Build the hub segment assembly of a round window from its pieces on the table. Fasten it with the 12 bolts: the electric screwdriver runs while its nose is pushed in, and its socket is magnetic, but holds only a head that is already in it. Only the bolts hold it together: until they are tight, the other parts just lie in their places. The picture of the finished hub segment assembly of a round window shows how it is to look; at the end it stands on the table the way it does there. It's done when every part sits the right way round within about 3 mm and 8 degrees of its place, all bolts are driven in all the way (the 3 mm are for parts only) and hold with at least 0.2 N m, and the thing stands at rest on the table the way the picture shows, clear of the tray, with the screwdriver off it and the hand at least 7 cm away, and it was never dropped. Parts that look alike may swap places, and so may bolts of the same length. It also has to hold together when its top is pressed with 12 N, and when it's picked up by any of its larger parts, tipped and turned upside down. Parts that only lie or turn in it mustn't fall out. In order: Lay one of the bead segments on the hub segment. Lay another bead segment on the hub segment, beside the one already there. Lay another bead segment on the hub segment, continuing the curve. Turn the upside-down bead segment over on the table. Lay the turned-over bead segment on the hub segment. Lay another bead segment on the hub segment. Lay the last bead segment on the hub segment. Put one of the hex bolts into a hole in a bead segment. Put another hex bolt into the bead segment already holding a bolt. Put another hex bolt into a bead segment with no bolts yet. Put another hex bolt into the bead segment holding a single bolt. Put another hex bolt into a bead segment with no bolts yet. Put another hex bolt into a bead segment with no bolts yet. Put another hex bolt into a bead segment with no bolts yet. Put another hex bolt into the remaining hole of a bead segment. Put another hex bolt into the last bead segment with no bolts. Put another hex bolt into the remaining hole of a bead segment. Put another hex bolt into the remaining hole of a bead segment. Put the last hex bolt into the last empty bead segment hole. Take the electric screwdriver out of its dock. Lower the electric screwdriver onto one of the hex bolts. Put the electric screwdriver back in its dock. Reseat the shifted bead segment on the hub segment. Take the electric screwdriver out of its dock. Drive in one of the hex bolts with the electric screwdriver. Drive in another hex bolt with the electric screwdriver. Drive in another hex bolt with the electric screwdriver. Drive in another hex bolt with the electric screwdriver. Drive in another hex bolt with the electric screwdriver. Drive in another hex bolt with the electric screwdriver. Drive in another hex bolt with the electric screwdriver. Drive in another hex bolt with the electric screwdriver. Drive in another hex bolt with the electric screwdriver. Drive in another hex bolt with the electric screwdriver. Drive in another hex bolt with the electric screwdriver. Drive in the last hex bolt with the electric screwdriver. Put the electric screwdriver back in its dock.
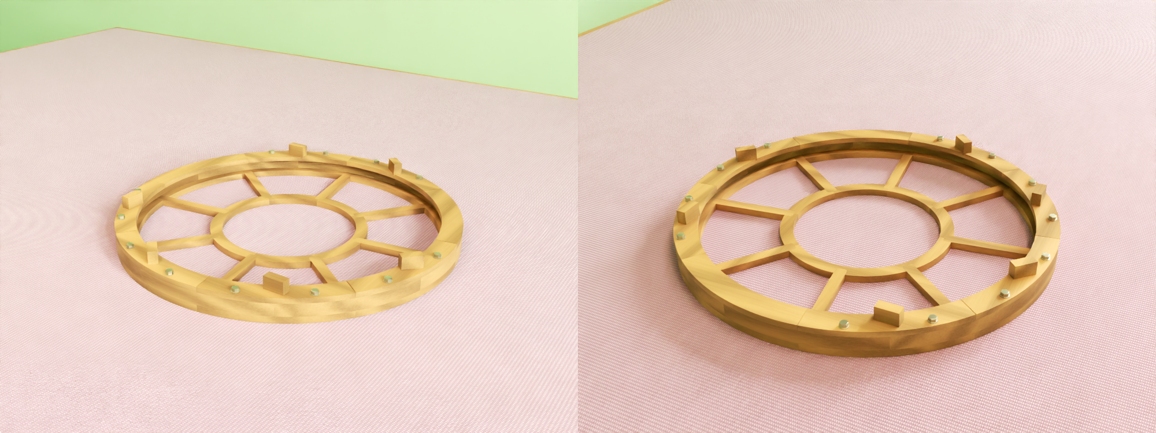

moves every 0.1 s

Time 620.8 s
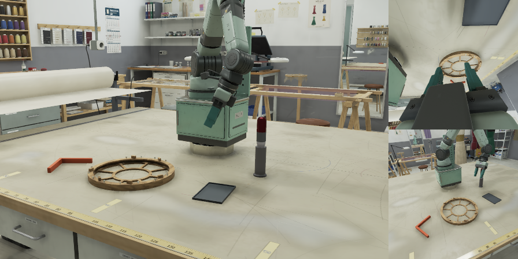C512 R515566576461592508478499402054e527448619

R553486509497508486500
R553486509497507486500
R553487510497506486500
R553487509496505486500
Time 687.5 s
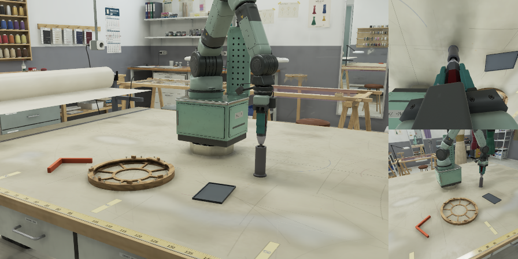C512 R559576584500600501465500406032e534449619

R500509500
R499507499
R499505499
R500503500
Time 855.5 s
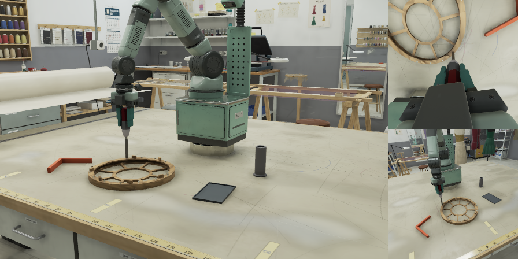C512 R433577621500600500406500535032e466447643

hold
hold
hold
hold
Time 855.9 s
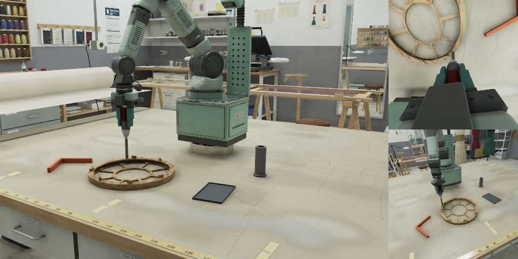C512 R433577621500600500406500535032e466447643

hold
hold
hold
hold
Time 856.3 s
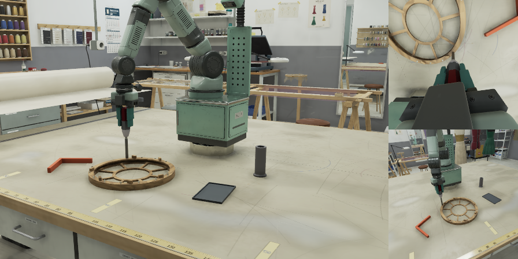C512 R433577621500600500406500535032e466447643

hold
hold
R501502500
R501500500
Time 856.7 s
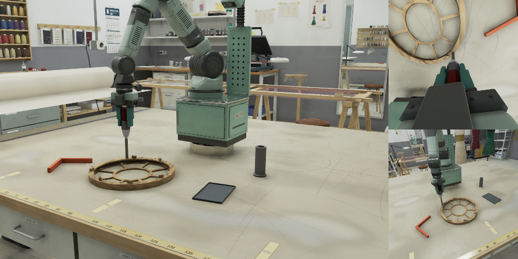C512 R433577621500600500406500535032e466447643

R500499499501500499500
R498499498502500498500
R496499495504500496500
R494500492507500495500
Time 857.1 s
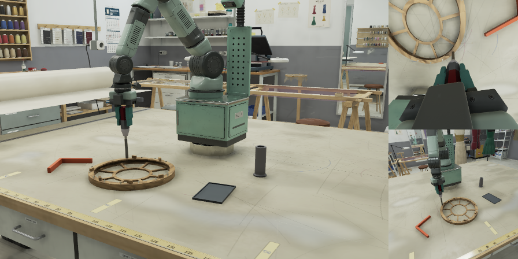C512 R432576620503600503406502535032e466448642

R492501490509500493500
R490501488510500492500
R489502488510500492500
R489503487511500492500
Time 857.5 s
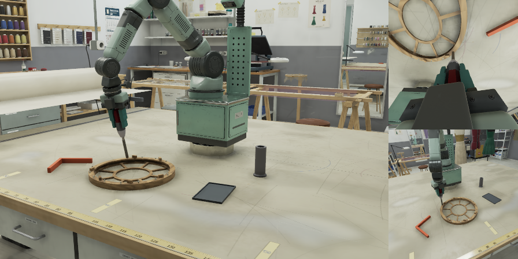C512 R428577615514597518407507535032e461456633

R490503488509500493500
R492503489508500493500
R494502491506500495500
R496500493504500496500
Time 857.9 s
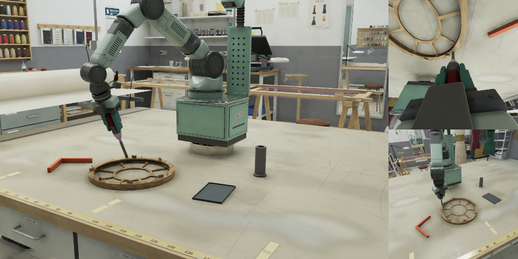C512 R424579611524592530408512537032e456465626

R495494493
R494487493499501500500
R489482488495501504500
R484482481492500507500
